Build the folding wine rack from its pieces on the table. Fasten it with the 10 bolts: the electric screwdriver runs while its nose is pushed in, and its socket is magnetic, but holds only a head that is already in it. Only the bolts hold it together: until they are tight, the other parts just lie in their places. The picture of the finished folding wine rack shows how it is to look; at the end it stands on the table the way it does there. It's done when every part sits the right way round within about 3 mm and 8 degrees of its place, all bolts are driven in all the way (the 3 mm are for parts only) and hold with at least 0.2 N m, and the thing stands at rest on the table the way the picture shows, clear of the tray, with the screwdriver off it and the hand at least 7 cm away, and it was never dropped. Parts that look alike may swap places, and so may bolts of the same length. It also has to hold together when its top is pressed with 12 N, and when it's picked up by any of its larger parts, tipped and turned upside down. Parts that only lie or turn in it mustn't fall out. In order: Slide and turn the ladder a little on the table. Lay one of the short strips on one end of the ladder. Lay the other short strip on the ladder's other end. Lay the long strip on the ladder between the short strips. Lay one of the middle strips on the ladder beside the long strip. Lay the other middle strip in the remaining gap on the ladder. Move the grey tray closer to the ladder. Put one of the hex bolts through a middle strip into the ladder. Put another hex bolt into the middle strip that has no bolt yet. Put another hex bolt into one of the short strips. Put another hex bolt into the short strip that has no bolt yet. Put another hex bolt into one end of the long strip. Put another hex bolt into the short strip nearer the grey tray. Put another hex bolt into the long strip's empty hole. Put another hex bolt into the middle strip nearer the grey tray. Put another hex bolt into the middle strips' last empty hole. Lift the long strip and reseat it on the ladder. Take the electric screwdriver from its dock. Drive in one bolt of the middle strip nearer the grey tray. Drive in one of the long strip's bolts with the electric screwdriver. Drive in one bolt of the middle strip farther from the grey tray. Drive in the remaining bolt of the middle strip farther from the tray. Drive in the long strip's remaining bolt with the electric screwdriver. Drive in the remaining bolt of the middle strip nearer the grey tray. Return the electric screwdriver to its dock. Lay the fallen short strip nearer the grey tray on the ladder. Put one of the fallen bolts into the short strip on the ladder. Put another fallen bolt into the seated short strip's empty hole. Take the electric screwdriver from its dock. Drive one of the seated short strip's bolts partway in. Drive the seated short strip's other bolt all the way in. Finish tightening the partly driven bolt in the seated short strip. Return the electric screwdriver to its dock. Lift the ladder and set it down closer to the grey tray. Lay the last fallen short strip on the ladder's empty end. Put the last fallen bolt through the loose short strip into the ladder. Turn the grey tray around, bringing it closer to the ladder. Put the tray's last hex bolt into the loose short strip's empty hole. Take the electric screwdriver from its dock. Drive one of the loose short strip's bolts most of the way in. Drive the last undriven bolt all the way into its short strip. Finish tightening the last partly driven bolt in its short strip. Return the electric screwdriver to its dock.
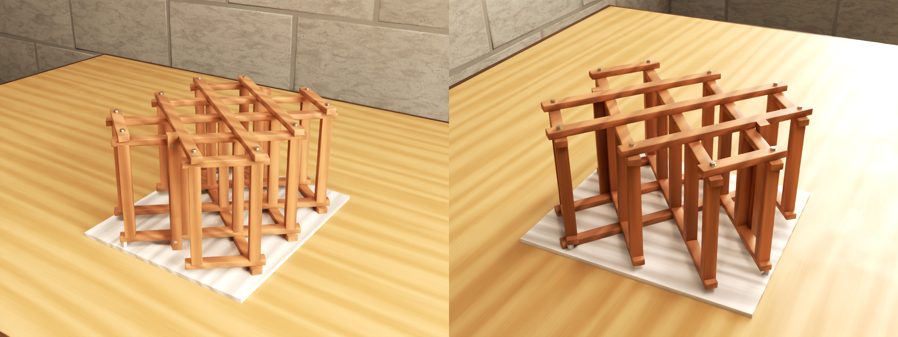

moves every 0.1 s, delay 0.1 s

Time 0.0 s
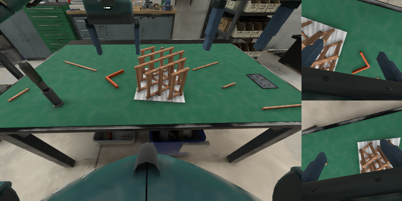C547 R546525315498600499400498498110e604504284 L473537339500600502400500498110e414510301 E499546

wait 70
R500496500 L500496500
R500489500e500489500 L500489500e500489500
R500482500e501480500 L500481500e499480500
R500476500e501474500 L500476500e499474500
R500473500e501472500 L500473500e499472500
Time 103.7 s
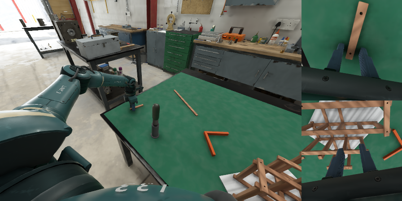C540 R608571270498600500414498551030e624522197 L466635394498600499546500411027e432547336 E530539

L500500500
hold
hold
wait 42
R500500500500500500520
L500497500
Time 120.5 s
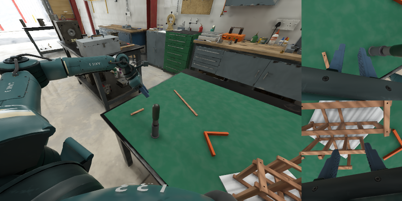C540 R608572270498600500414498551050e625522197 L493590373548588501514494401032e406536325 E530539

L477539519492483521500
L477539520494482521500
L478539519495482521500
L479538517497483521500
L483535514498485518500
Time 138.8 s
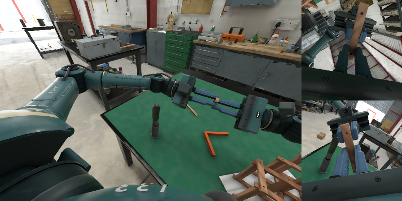C540 R553564323415498552541435564013e622554223 L551557317586499448539436566014e431547336 E530539

R500500500
L500500500
hold
hold
hold
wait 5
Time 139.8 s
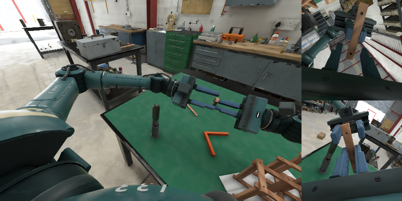C540 R553564323415498552541435564013e622554224 L551557317586499448539436566037e431547336 E530539

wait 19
R503502498500500498500 L498500501
R507504495499500495500 L496500503
R516507488499499488500e506479488 L490500506
R526510481499499481500 L483500509e486502495
R535513475499498475500 L477500512
R539516472499496472500 L473501513
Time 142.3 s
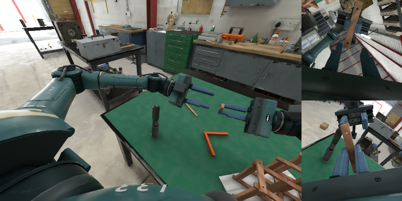C540 R560568318415513552529430565013e625547218 L547557320586499448539436566037e427547335 E530539

R542517471498495471500 L471504513505501508500
R543517470497494470500e501474477 L468509512512501519500
R543516469497492471500 L466511511516500526500e479461490
R543516469496491471500 L464513512515499527500
R545515469495490471500 L463512513515500526500
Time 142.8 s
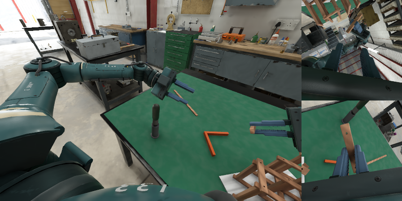C540 R580574304427552544490427568013e626532205 L533559326584520449551437559037e415537330 E530539

R545516469494489472500 L463514513515501526500
R546515468494488472500 L463512513515500526500
R545514468493488473500 L462511512515500526500
R546513468491487474500 L461511513515501527500e498480493
R546512468490486474500e498494493 L460511513515501527500
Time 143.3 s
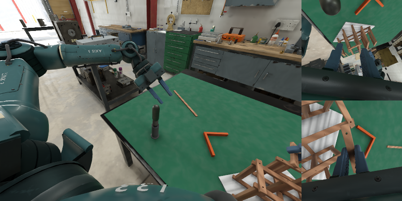C540 R606584285459588524441454567013e626528197 L511566334560572464579455542037e409526325 E530539

R544511469490487476500 L461509513515500526500
R540508472490488479500 L460508513515501526500
R530507479492490484500 L462508513514501525500
R519504487495493490500 L466507512513501523500
R509502493497497495500 L474505509510501518500
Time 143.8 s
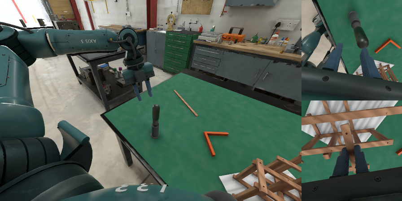C540 R626587271491600504418490556013e625526194 L492570340524596486592482534037e409517323 E530539

R503501498498499498500 L484502505506501511500
R500501500 L493501502503500506500
L498501501
L500501500
Le500497498
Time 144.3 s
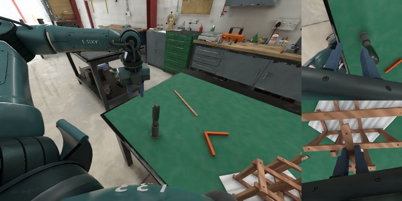C540 R630588268498600500415499553013e625526194 L483571344501600499594499533037e411515323 E530539

Re499497500
hold
hold
hold
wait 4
B498495500
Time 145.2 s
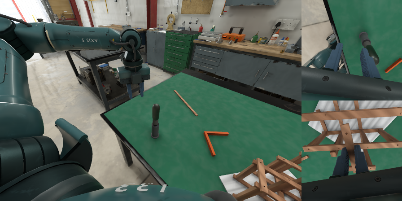C540 R629587268498600500415498553013e625525194 L483571344501600499594499533037e411513322 E530539

B495488500
B491480500
B488474500
B486470500
B485467500
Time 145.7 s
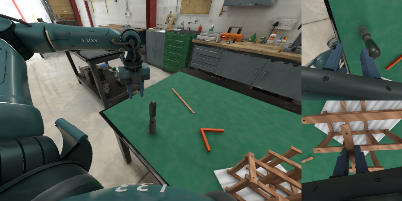C540 R629587268498600500415498553013e625525194 L483571344501600499594499533037e411513322 E530539

B485467500
B486470500
B489475500
B492481500
B495489500
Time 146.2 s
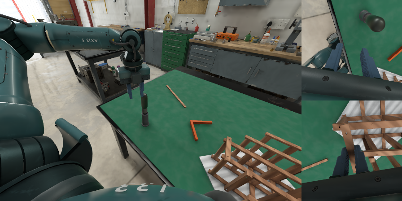C540 R629587268498600500415498553013e625525194 L483571344501600499594499533037e411513323 E530539

hold
hold
hold
hold
hold
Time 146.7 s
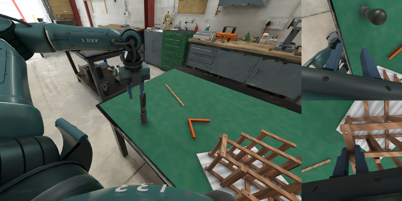C540 R630587268498600500415498553013e625525194 L483571344501600499594499533037e411513322 E530539

hold
hold
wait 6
E490499
E467499
E434499
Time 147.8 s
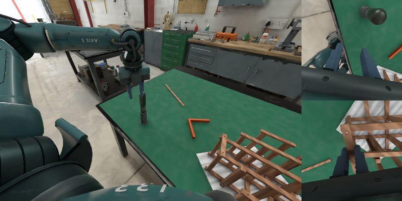C540 R629587269498600500415498552013e625525195 L482571344501600499594499533037e410513322 E530539

E401498
E374498
E358497
E354497
E362497
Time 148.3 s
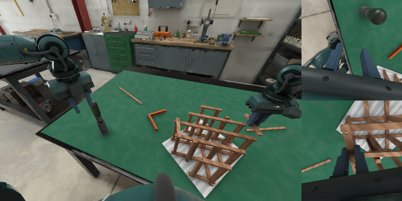C539 R593588328498600499400498504013e625525260 L428571322501600500566499575037e375513268 E501539

E382498
E413499
E448499
hold
hold
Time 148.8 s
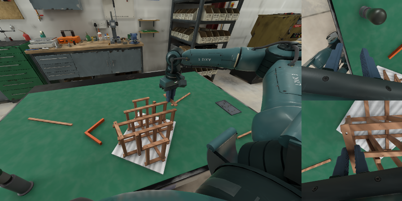C538 R524588363499600498413498450013e587525324 L388571269501600501516499599037e373514196 E468538

hold
hold
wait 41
R500501500
R500504500
R501508500
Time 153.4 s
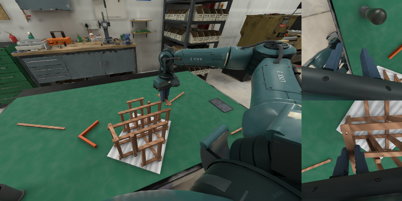C538 R516588364499600498416498445013e582526328 L386571263501600501510499599037e375514189 E465538

R501513501
R501515501500499500500
R500514501
R500511500
R500507500
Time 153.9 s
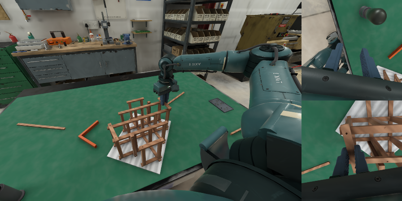C538 R517595365499600498417498445013e581527329 L386571263501600501510499599037e375514189 E465538

R500505500
R500503500
hold
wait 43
R500500500500500500521
hold
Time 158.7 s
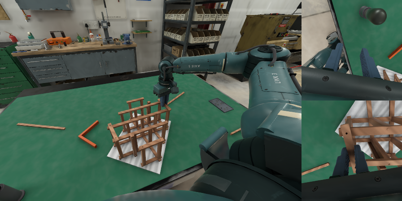C538 R517597365499600498417498445013e581528329 L386571263501600501510499599037e375514189 E465538

hold
hold
hold
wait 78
R500499500
R500497500
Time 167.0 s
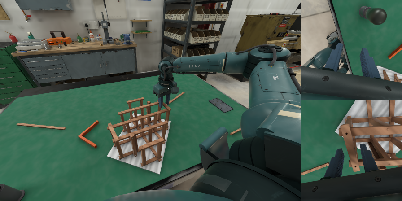C538 R517597365499600498417498445034e581528329 L386571263501600501510499599037e375514189 E465538

R500492500
R501486500
R501482500
R500479500
R500482500
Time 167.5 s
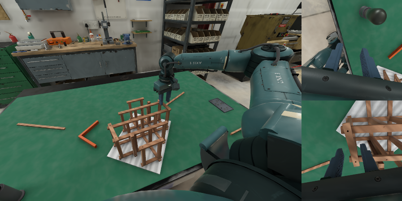C538 R517591365499600498417498445034e582527329 L386571263501600501510499599037e375514189 E465538

R500487500
R500493500
hold
hold
hold
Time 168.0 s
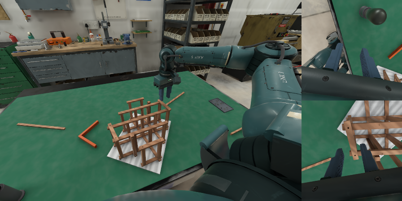C538 R517585365499600498417498445034e582526328 L386571263501600501510499599037e375514189 E465538

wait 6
B500503506
B499509518
B499517535
B498523550
B497529561
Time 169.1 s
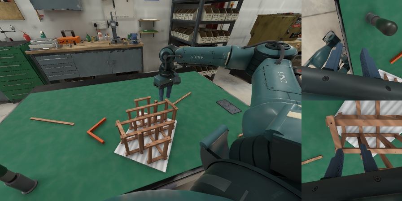C538 R517586365499600498417498445034e585526327 L386571263501600501510499599037e375514192 E465538

B496532566
B496532568
B497531566
B497527558
B498522546
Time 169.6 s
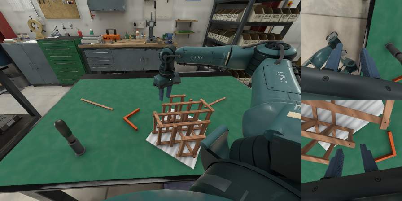C538 R517585365500600498417499445034e582526328 L386571263501600501510499599037e375514189 E465538

B498514531
B500507515
B503502510
B508503520
R499500501 B514506537
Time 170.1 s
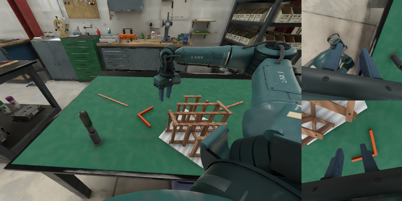C538 R517586365499600498417498445034e583526327 L386571263501600501510499599037e374514190 E465538

B520510552
B525513563
B527514569
B526514569
B525513566
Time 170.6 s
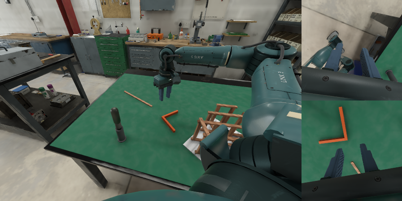C538 R517585365499600498417498445034e586526325 L386571263501600501510499599037e375514191 E465538

B522511557
B517508544
B511505529
B504502513
hold
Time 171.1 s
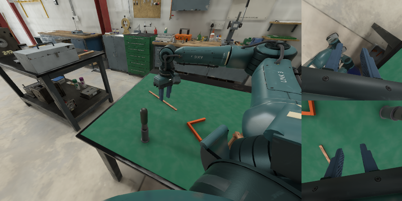C538 R517585365500600498417499445034e583526328 L386571263502600501510499599037e375514190 E465538

hold
hold
hold
hold
hold
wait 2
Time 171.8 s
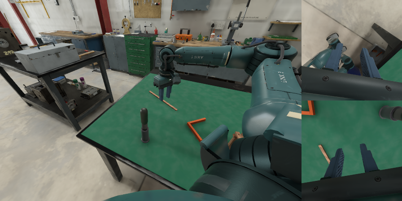C538 R517585365499600498417498445034e582526328 L386571263501600501510499599037e375514189 E465538

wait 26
R500500500500500500516
R501501501500502500500
R501502502501505501500
R503505505501512501500
R506508509502519502500
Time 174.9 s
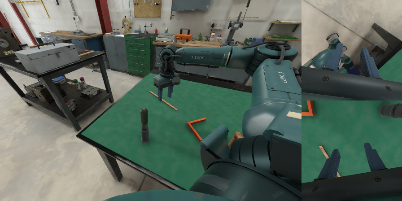C538 R517586365499600499415498447050e582526328 L386571263501600501510499599037e375514189 E465538

R508510512503525503500
R508510512503527503500
R507511512502529504500
R507511512502529504500
R508511513502529505500
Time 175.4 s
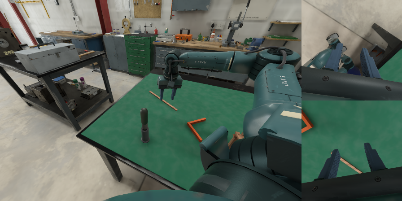C538 R521591370495600504401495489050e585529327 L386571263501600501510499599037e375514189 E465538

R509511513502529505500e506503496
R509512513501529505500
R508511513501528505500
R509511513501528506500
R509511513501529507500
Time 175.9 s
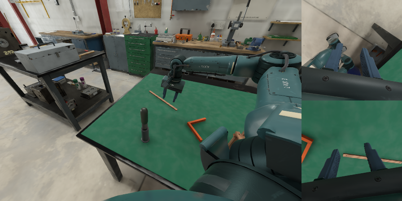C538 R526597377490599511410487541050e588531325 L386571263501600501510499599037e375514189 E465538

R508511512501529507500
R508510512500528507500
R509511513499528507500
R508511513499528507500e502501499
R508511513499528508500
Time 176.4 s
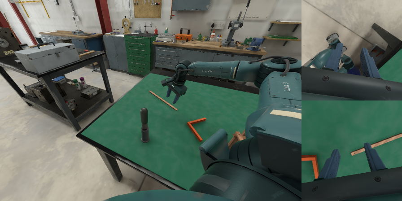C538 R531603383485597518445477580050e591534324 L386571263501600501510499599037e375514189 E465538

R508510513500528509500
R509511512499528509500
R508511512498528509500
R508511513498528509500
R508511513498528509500
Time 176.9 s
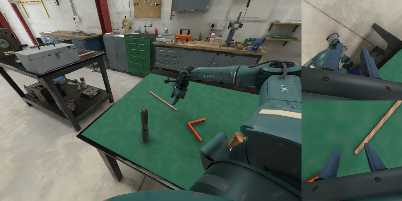C538 R535610389481595524496475597050e592537323 L386572263501600501510499599037e374514189 E465538

R508510513498527510500
R508510513497527511500
R509511512497527511500
R508511513497527511500
R508512513496528512500
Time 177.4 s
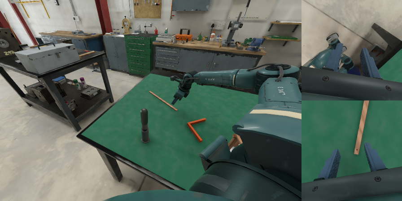C538 R539616395478593530548484586050e592539323 L386572263501600501510499599037e375514189 E465538

R506513512496529512500
R504515511497520508500
R501516510499508504500
R498514507
R498510504
